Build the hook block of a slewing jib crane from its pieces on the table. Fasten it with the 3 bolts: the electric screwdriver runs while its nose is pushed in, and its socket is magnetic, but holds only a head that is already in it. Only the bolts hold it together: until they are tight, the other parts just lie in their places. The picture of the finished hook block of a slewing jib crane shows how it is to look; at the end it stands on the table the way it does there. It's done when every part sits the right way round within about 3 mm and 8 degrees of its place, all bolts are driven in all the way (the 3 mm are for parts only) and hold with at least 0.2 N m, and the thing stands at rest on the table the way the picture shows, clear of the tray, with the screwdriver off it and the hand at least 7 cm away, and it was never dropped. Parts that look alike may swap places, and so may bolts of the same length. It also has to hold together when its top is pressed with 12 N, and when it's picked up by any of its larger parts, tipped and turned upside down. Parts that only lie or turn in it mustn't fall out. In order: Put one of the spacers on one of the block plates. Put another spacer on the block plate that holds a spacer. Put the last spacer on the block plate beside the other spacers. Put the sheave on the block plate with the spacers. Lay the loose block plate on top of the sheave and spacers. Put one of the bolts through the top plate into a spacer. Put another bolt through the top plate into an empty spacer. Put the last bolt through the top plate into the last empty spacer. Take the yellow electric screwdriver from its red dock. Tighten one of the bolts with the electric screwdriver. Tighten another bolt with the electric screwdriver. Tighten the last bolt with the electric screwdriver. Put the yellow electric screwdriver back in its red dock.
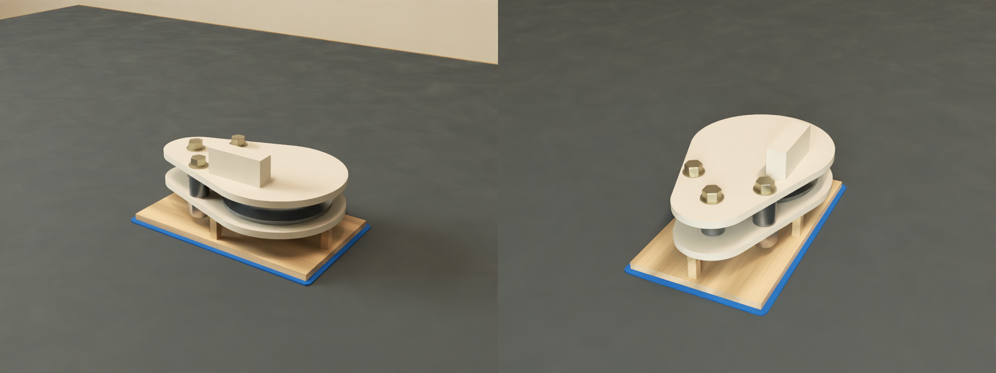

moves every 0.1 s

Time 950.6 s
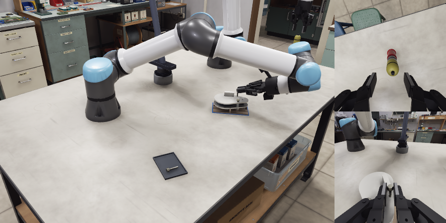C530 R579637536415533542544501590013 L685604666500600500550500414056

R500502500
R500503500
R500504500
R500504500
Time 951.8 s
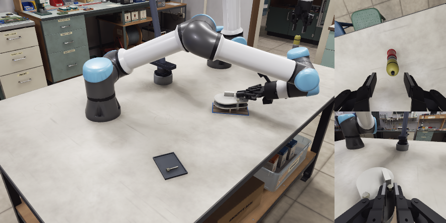C530 R579642536415533542544501590013 L685604666500600500550500414056

hold
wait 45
R500500500500500500514
R500500500500500500505
hold
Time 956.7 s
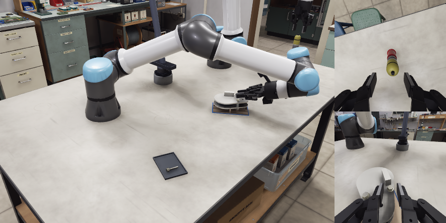C530 R579642536415533542544501590016 L685604666500600500550500414056

hold
hold
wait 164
R501494499
R501488496
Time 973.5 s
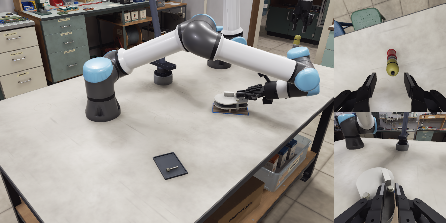C530 R579641536415533542544501590019 L685604666500600500550500414056

R495487487499499499500
R486489476499498498500
R479492468498496494500
R475497464496494491500 L500500500
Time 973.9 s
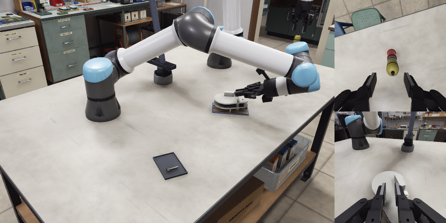C530 R573636526416537539542501591019 L685604666500600500550500414056

R474499466495492488500
R475502466494490486500
R477502468494489485500
R476502467495489485500
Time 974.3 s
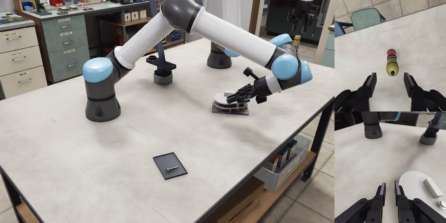C530 R562637511420555525530500595019 L685604665500600500550500414056

R477501468496489485500
R477502469496489484500
R478503469496490484500
R477502468497489484500
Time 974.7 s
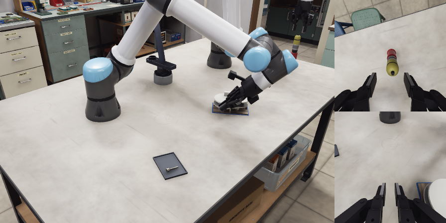C530 R552638497431572511515500599019 L685604665500600500550500414056

R478502469498489484500
R479501469498490484500
R479502470498490484500
R478502469499489484505
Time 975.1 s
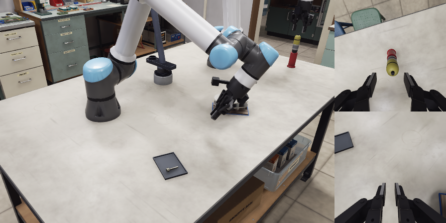C530 R542639484448586500501500600019 L685604665500600500550500414056

R478502469500489484500
R478502469500490484497
R478501469501490484500
R478501469502489485500
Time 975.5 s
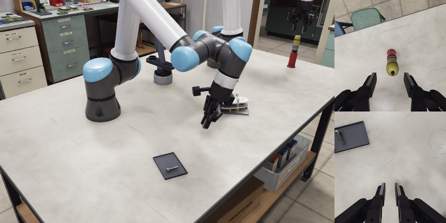C530 R532640470470595496485500599020 L685604666500600500550500414056

R478501469502490485500
R477502468502490485500
R478502469503490486500
R478501469504490485500
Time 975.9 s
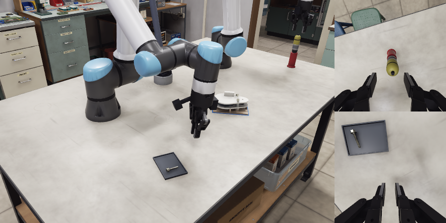C530 R522641456492600498470500596020 L685604666500600500550500414056

R478501471505490486500
R477501470505490486500
R477501469505491486500
R477501470506491487500
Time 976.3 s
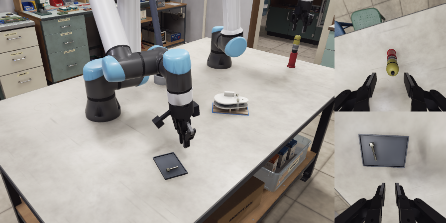C530 R512641443514599506457500590020 L685604666500600500550500414056

R477502469506492489500
R477503469505493492500
R480507474503495495500
R483511479502498497500
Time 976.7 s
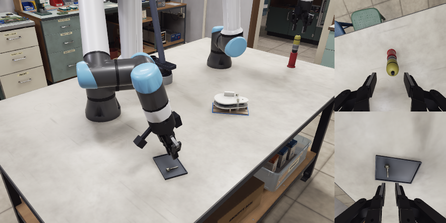C530 R503643430525595516447500585020 L685604666500600500550500414056

R488514487
R495514494
R499509499
hold
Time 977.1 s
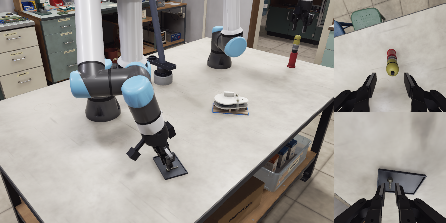C530 R499648426526595517447500585020 L685604665500600500550500414056

hold
hold
hold
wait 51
R500501500
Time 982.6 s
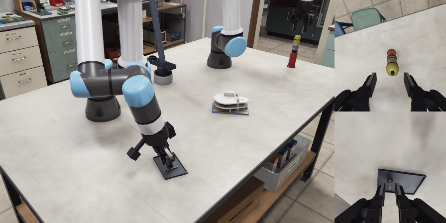C530 R499648426526595516447500585020 L685604665500600500550500414056

R500503499
R500504499
R500505499
R500506500
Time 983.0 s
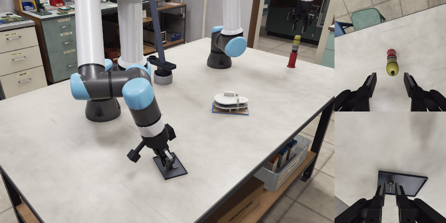C530 R499650426526595517447500585020 L685604665500600500550500414056

R500506500
R500505499
R500505500
R500505500
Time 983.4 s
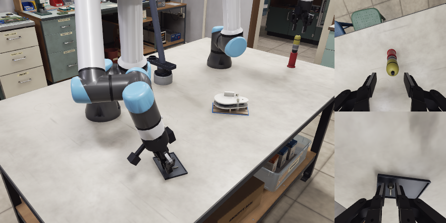C530 R499653426526595517447500585020 L685604665500600500550500414056

R500504500
R500503500
R500502500
R500502500
R500503500
